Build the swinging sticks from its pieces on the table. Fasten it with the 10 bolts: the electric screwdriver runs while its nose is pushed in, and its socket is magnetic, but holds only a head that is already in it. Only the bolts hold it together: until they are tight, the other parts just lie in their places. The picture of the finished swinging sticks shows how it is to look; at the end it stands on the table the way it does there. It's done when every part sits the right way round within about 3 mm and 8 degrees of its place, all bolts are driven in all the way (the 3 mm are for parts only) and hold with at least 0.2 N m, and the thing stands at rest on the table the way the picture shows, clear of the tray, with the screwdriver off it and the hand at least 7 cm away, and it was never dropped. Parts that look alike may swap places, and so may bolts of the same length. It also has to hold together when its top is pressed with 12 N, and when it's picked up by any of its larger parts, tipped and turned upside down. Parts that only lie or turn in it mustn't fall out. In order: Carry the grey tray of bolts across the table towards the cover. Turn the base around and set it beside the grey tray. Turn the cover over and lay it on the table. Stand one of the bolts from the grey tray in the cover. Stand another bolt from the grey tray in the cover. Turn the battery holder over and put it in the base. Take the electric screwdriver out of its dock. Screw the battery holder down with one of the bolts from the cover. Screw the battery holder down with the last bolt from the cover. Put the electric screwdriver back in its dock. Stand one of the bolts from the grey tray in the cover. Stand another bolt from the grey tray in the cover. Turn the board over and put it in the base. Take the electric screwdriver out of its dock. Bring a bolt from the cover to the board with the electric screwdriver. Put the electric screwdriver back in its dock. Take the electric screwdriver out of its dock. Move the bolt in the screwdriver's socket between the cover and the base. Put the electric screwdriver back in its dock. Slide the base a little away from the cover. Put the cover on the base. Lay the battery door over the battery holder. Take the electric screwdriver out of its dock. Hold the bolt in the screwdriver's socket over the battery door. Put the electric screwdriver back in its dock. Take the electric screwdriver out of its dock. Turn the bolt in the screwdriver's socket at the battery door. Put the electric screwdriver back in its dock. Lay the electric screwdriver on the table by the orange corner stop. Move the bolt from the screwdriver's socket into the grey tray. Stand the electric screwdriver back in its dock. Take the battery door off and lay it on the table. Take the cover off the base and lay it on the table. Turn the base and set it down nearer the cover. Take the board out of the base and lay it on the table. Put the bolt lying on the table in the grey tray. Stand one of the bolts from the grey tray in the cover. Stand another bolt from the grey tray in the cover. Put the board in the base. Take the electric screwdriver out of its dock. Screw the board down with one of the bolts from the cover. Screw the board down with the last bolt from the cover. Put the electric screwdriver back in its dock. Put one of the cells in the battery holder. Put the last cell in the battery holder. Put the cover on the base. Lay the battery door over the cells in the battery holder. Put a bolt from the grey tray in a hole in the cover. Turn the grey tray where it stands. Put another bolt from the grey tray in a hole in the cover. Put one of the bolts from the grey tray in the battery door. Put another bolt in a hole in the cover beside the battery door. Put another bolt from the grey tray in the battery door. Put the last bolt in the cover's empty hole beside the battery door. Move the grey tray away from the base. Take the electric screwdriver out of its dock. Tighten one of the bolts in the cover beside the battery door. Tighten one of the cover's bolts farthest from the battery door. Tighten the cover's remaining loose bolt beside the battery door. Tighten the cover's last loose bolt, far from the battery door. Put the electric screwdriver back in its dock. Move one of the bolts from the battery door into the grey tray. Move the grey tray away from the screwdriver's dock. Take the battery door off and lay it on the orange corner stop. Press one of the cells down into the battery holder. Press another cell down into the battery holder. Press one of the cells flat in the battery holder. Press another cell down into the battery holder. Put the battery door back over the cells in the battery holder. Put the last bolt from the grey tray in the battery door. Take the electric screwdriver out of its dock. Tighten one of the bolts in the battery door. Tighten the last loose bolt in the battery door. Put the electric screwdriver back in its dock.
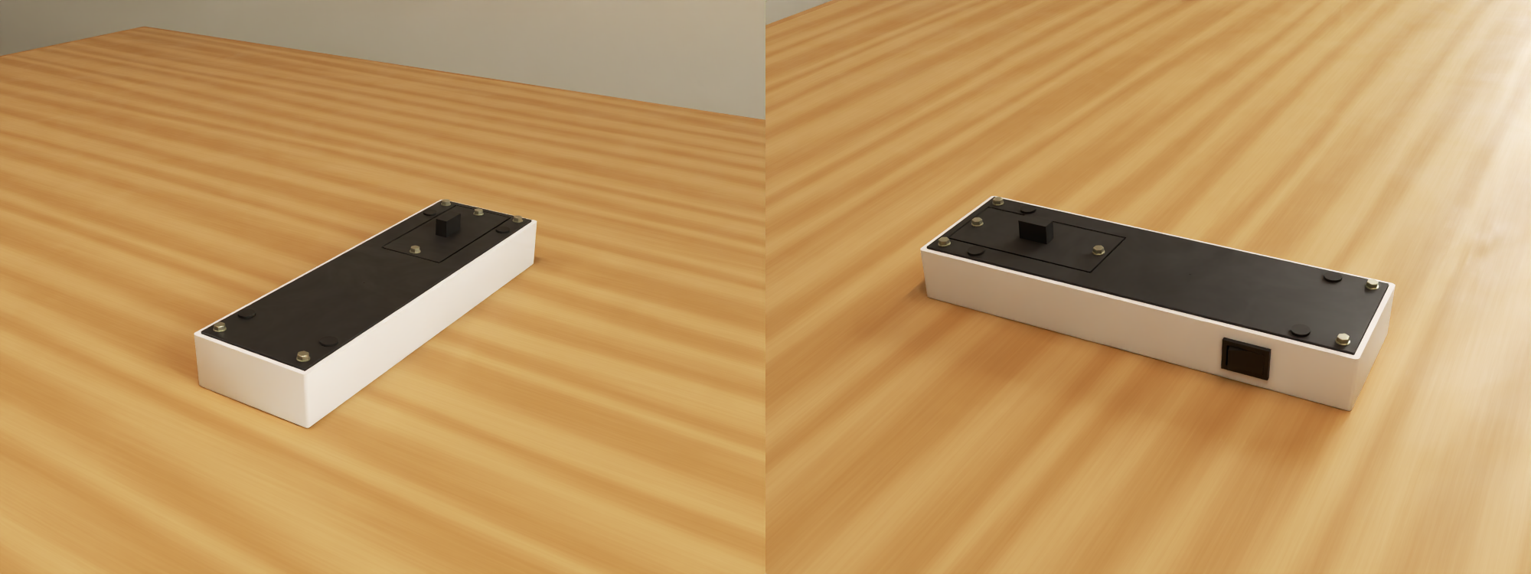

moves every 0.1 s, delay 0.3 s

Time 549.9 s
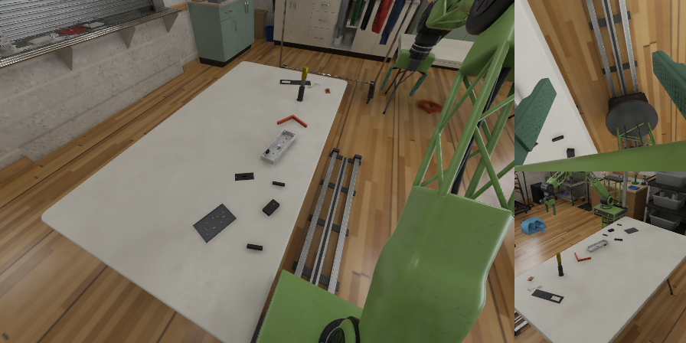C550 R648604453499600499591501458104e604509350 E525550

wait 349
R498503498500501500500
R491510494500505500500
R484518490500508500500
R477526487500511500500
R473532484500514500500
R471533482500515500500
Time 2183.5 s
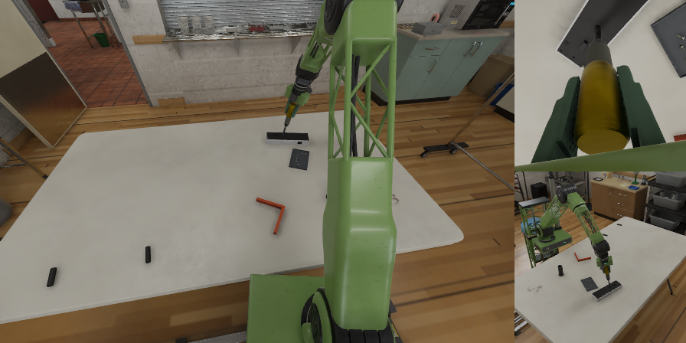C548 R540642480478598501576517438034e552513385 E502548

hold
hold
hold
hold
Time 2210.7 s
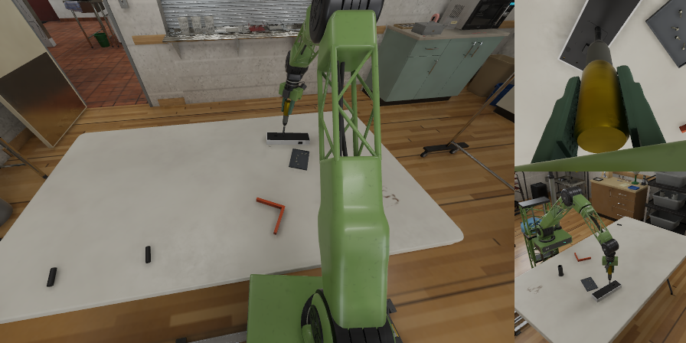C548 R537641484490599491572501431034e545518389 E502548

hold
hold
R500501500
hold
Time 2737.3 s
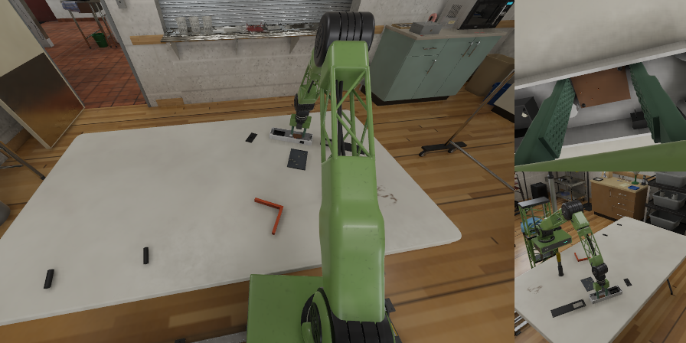C548 R560684493504599516597500475058e555536404 E502548

R507472465497498500500
R509475458496498500500
R509477454496497500500
R509477452496497500500
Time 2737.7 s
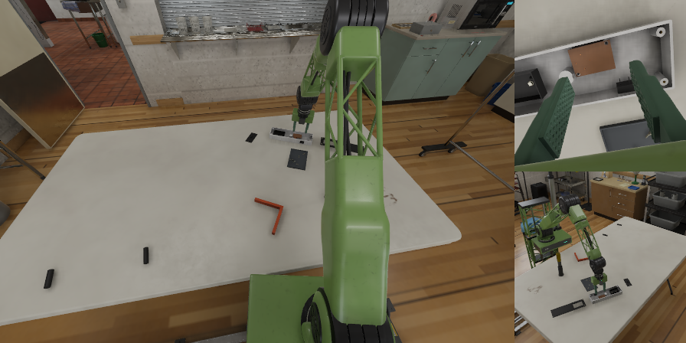C548 R562671486504599514597499476058e555527397 E502548

R509476451495498501500
R509476450495498501500
R509477450495497500500
R510479450495497500505
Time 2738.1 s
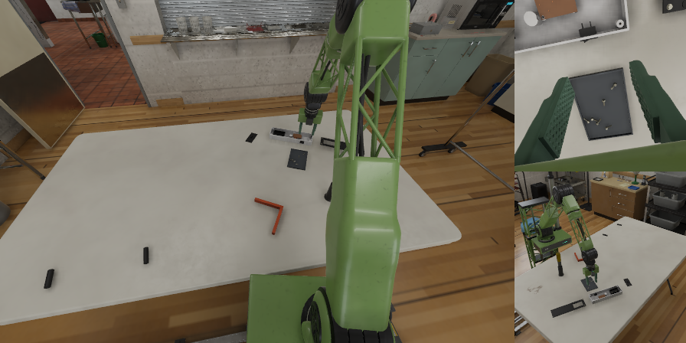C548 R566661465504599509598498480058e557512384 E502548

R510480450495498501500
R510478449496498501500
R511477450496497500500
R512477451495497501497
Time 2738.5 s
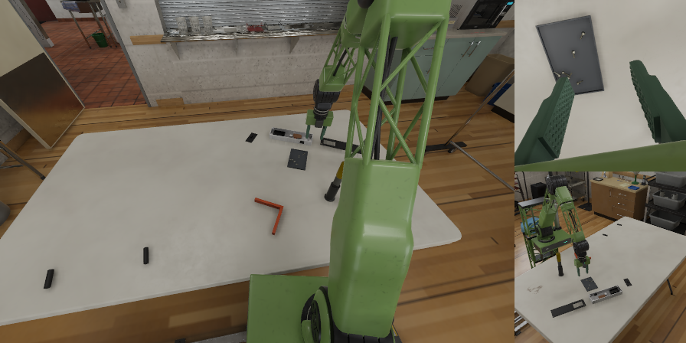C548 R570651443503600503599498484064e560499369 E502548

R510478451495498501500
R509479451496498501500
R508478451496497501500
R509477451495497500500
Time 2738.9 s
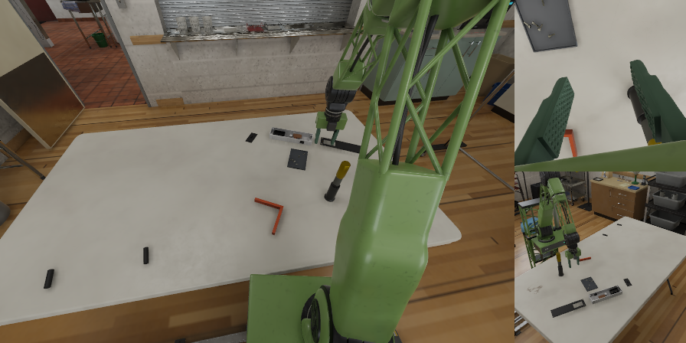C548 R574641421501600498599498488060e562487352 E502548

R509477452495498500500
R509478452495498501500
R509479453496497501500
R508481456496497501500
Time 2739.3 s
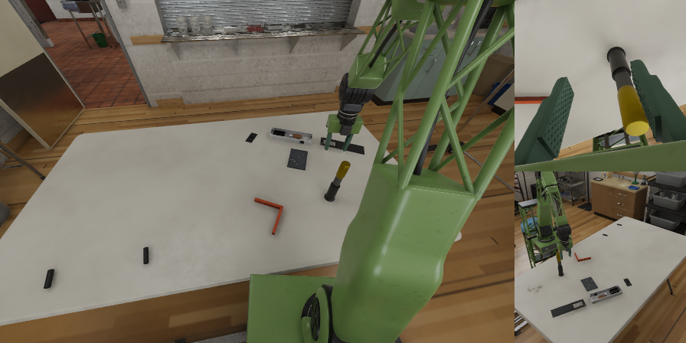C548 R578631399501600492600498492060e563478335 E502548

R506485466
R505490478497499500500
R502494488
R501498494
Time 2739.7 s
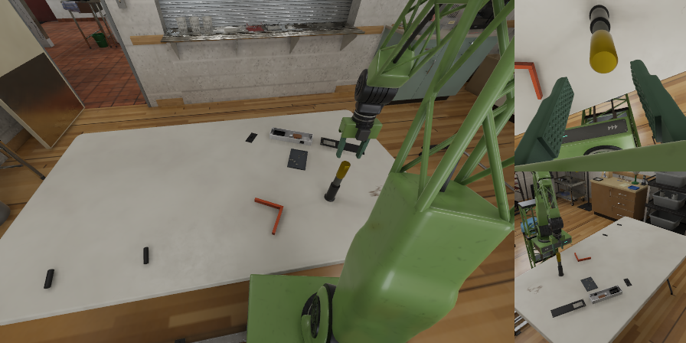C548 R582623379500599487600500496060e563470317 E502548

hold
hold
R500500500
hold
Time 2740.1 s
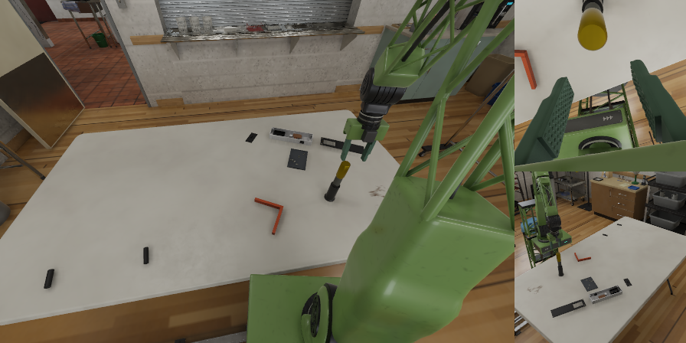C548 R583620374500599485600500497060e563469310 E502548

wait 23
R500507502500500501500
R499518506
R499528509
R499533509
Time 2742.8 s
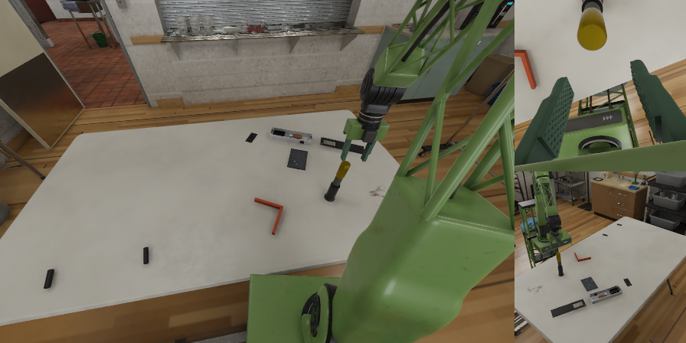C548 R583620374500599485600500497060e563469311 E502548

R501532507
R501529505
R501526502
R501524502
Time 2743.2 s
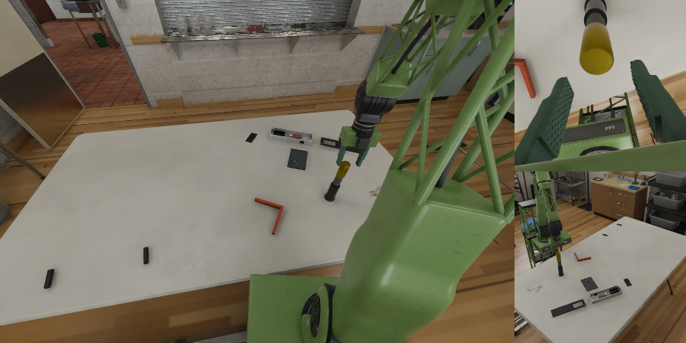C548 R582632377499599485600500496060e566473322 E502548

R501521501
R500516499
R500511499
R500507500
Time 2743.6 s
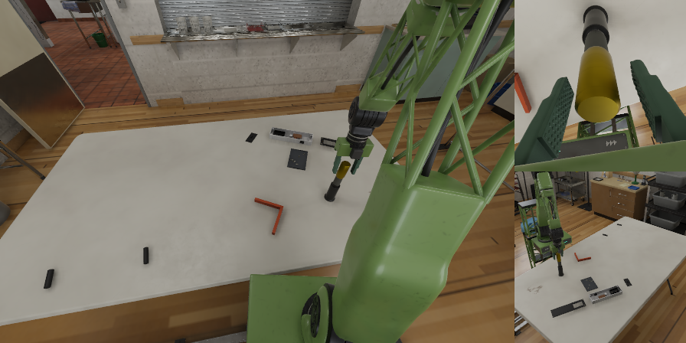C548 R583644379499599485600500496060e569478334 E502548

R500504501
hold
R500500500500500500460
R500500500500500500460
